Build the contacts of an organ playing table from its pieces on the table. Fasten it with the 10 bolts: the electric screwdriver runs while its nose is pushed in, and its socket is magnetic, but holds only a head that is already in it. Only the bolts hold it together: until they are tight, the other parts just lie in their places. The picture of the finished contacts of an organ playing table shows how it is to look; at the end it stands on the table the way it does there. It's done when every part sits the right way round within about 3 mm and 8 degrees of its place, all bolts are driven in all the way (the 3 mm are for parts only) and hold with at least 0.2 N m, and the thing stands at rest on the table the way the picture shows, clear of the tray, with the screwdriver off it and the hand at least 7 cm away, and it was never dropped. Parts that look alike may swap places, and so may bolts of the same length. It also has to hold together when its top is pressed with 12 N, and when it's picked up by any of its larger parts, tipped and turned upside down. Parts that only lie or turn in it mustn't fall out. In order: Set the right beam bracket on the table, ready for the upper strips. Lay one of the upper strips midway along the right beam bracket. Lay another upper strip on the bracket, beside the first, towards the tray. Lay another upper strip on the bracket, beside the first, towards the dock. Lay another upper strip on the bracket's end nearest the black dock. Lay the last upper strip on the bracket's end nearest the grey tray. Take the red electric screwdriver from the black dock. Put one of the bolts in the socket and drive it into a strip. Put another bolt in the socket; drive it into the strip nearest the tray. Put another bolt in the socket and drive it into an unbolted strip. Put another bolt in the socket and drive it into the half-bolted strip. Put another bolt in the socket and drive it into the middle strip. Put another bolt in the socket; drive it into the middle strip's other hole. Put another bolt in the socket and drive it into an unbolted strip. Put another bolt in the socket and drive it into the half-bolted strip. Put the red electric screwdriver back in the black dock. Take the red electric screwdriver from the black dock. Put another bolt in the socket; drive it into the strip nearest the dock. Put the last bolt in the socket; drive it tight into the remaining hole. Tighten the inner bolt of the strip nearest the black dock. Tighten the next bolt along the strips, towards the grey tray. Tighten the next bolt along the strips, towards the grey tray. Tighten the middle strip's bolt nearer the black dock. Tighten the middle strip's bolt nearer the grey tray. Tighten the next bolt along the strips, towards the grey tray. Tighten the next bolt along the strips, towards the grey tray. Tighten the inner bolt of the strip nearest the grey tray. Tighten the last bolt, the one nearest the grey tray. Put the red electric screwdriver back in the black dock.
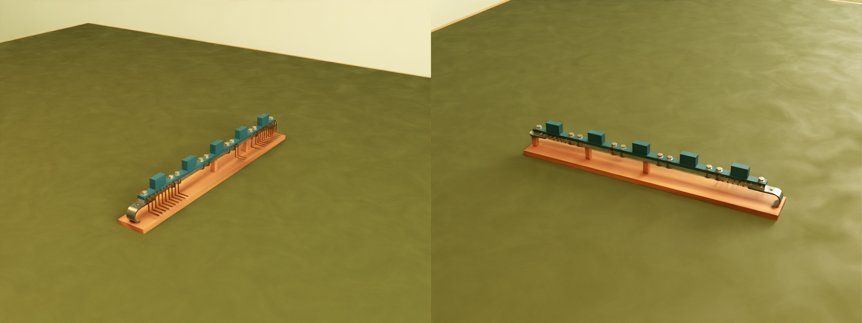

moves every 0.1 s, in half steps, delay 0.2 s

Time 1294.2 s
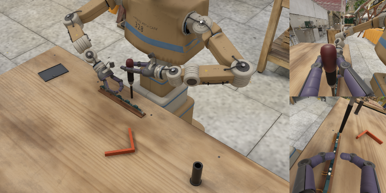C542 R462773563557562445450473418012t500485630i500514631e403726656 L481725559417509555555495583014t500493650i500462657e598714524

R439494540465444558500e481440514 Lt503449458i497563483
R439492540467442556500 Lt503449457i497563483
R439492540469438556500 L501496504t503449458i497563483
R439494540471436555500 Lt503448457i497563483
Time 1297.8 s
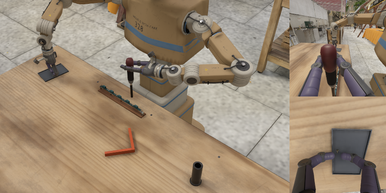C542 R369787626505600505439499579014t500484630i500515631e395694664 L480724559417509555555495583014t500493651i500462657e598714524

R502498502 Lt503449458i497563483
Lt503448457i497563483
Lt503449459i497563483
Lt503449457i497563483
Lt503449458i497563483
Lt503448457i497563483
Lt503450459i497563483
Lt503449458i497563483
Lt503449459i497563483
Lt503448457i497563483
Lt503449459i497563483
Lt503448457i497563483
Lt503449458i497563483
Lt503448457i497563483
R500500502 Lt503449458i497563483
R500504500 Lt503449458i497563483
R500506500 Lt503449458i497563483
R500506500498500500500 Lt503448457i497563483
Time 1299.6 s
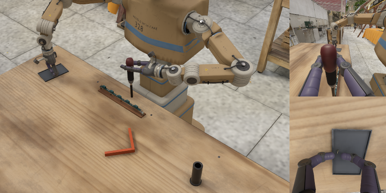C542 R369787626505600504439500579014t500484630i500515631e395694664 L481724559417509555555495583014t500493651i500462657e598714524

R498506500 Lt503449459i497563483
R498506500 Lt503449457i497563483
Lt503449458i497563483
Lt503448457i497563483
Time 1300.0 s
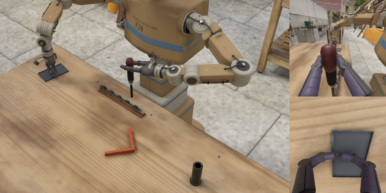C542 R369789625505600504439500579014t500484630i500515631e395695663 L481724559417509555555495583015t500493651i500462657e598714524

Lt503450459i497563483
Lt503449458i497563483
Lt503449459i497563483
Lt503448457i497563483
Lt503449459i497563483
Rt500502500i500499500 Lt503448457i497563483
Rt500505500i500495500 Lt503449458i497563483
Rt500505500 Lt503448457i497563483
Rt500504500i500495500 Lt503449458i497563483
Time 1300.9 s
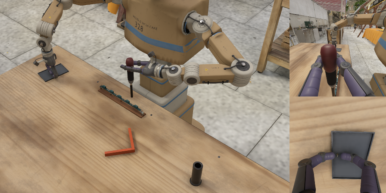C542 R369790625505600504439500579012t500485630i500514631e395696663 L481724559417509555555495583014t500493651i500462657e598714524

Rt500504500i500495500 Lt503449458i497563483
Rt500504500i500495500 Lt503449459i497563483
Rt500504500i500495500 Lt503448457i497563483
Rt500500498i500497497 Lt503449459i497563483
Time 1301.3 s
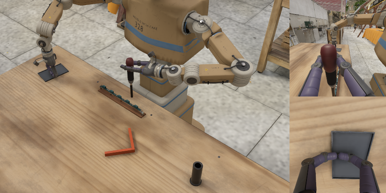C542 R369790625505600504439500579001t500491631i500509631e395696663 L481724559417509555555495583014t500493651i500462657e598714524

Rt500502497i500494495 Lt503448457i497563483
Lt503449458i497563483
Rt500504498i500494497 Lt503448457i497563483
Lt503449458i497563483
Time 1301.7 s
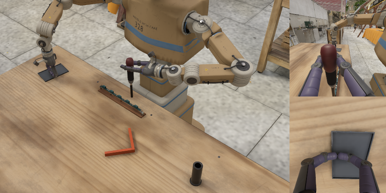C542 R369790625505600504439500579001t500490630i500508631e395696663 L481724559417509555555495583014t500493651i500462657e598714524

Lt503449458i497563483
Lt503449459i497563483
Lt503448457i497563483
Lt503449459i497563483
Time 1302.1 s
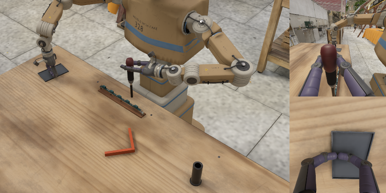C542 R369790625505600504439500579001t500490631i500508631e395696663 L481724559417509555555495583014t500493651i500462657e598714524

Lt503448457i497563483
Rt500504497 Lt503449458i497563483
Lt503448457i497563483
Lt503449458i497563483
R503494503 Lt503449458i497563483
R499492504t500504498 Lt503449459i497563483
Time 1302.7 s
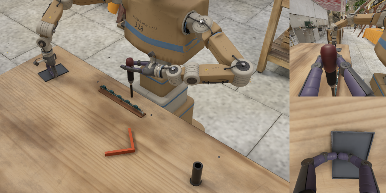C542 R369790625505600504439500579001t500491630i500508631e395696663 L481724559417509555555495583014t500493650i500462657e598714524

R494492509 Lt503448457i497563483
R489494515 Lt503449459i497563483
R486496519 Lt503448457i497563483
R484496520 Lt503449458i497563483
